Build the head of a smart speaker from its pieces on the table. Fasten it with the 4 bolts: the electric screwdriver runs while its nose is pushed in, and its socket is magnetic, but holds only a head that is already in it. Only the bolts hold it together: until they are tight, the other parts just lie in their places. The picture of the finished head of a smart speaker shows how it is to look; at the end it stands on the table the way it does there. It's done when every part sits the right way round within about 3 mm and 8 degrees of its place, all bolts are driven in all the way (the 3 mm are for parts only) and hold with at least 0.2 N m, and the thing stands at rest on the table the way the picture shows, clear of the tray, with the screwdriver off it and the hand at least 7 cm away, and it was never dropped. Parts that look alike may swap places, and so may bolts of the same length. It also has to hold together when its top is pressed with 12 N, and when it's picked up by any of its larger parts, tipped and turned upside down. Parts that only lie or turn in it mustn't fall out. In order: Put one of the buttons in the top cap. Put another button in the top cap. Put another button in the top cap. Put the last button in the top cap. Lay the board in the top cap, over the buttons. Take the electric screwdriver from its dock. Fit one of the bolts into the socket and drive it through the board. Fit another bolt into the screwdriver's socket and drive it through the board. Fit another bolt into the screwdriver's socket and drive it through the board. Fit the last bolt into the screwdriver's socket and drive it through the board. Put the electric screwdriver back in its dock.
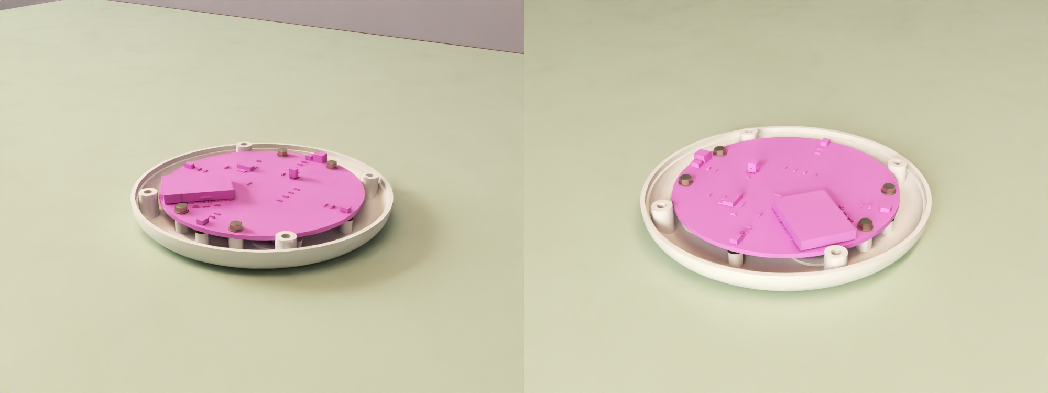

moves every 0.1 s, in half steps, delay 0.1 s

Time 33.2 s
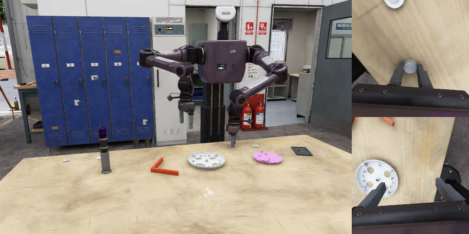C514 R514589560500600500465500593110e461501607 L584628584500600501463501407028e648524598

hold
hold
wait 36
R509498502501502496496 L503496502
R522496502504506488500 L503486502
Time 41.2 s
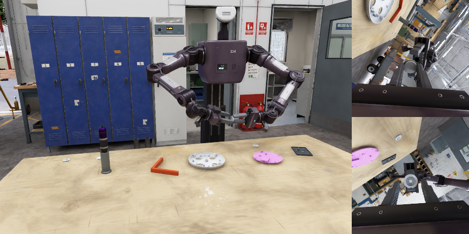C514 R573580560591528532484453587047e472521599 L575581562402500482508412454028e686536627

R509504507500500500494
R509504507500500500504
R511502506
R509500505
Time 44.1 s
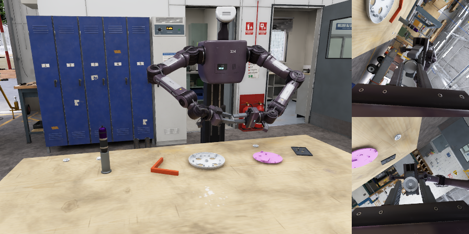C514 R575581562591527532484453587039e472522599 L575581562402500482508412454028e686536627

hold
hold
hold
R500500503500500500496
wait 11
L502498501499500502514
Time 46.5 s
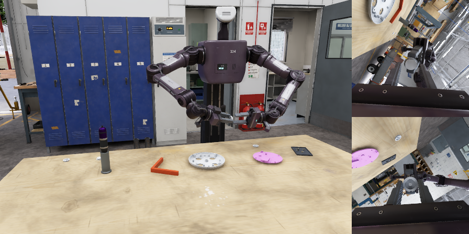C514 R571581560590530531485454587033e471521599 L580581562402502482507412453040e689534629

R445530454482496536500 L557526527517498462505
R437548441473496550500 L553546536528496438504
R432556434471494559500 L548554543535494423500e527416488
R431556433472494562500 L545556543537492417500
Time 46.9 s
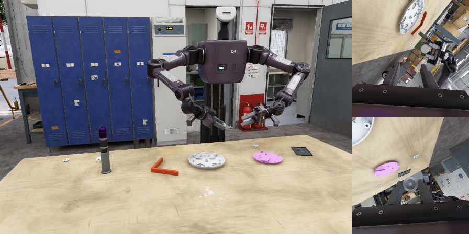C514 R560589549577558527495464593033e473515595 L591589568409537482480423440045e696524632

R429552429472492562500 L548556540534488415500
R428550430472492562500 L552554541532486414503
R428548430472492562500 L555548540528482413500e440462412
R426548432473490563500 L555546540524482415504
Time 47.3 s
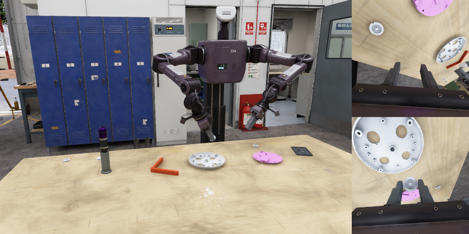C514 R544600533541590515501483599033e482508586 L602601577451587492450464421044e695511623

R435550441477492555500 L545548533518484428500
R447552454483494545500 L533550526512486446500
R467554471488496531500 L518540519508492468500
R487552487492496517500e545522485 L505526509503498487500e468508480
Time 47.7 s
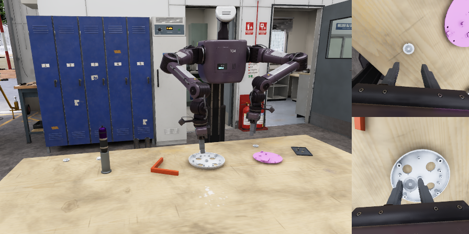C514 R530612521505600502499498600033e494507579 L611611583497600500451498413048e677509606

R497544500497498508500 L502514504
R500528503 L500508503
R500514503
hold
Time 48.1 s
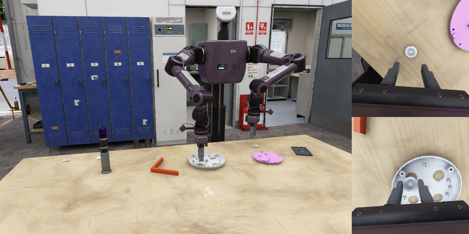C514 R529620520500600500498500600033e500511577 L611614583500600500451500413048e673510604

R500500503
hold
hold
hold
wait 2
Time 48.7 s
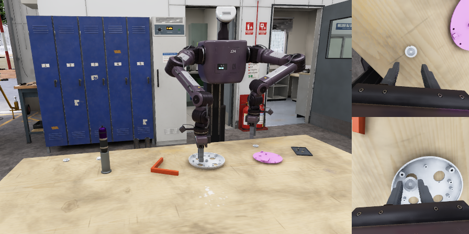C514 R529621520500600500498500600033e500512577 L611614583500600500451500413048e673511604

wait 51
R501504506
R501510506
R499512504497500500500
R499510504
R496508505
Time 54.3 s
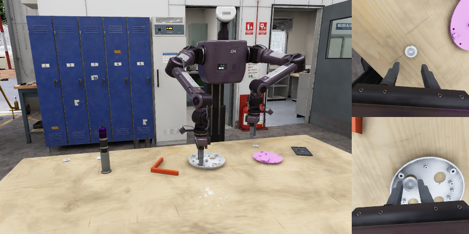C514 R529623520500600499498501600033e500513577 L611614583500600500451500413048e673511604

R496506505
R501504506
R502504504
hold
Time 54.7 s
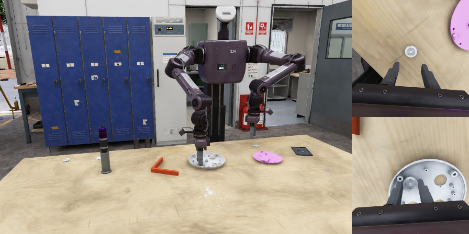C514 R528625520500600499498501600033e500514577 L611614583500600500451500413048e673511604

R500500503
R500500503
R499500504
R498500503
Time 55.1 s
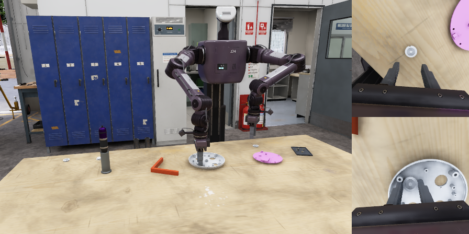C514 R528626521500600499498501600033e501514577 L611614583500600500451500413048e673511604

R499500502500500500508 L502502501500498503500
R499500502 L507508498501492508500
R498500503 L514518496505484517503
L525534491511474529500
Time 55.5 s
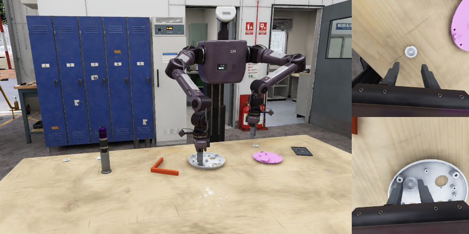C514 R528626520501600499498501600033e501514577 L612616583496600501455499411048e677512607

R499498504502500501514 L530542491514468537500
R499498504 L526534493512474530500
R502498501499500502489 L517520495507482521503
L504508498504490511496
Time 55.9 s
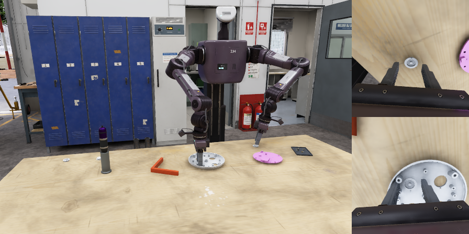C514 R528626521500600500498500600047e501515577 L617623581475597507472500404051e685517614

R500498503
L499498502
L500498503500500500506
hold
